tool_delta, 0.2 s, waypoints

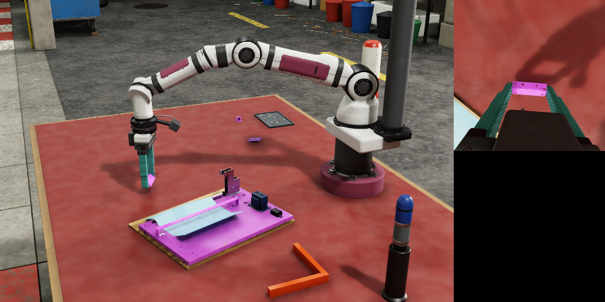R -223 661 1403, 0 100 0, 11 0 99, 58. Camera 1456, -1 38 92, 100 2 0

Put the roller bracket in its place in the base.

R500500501500500471490
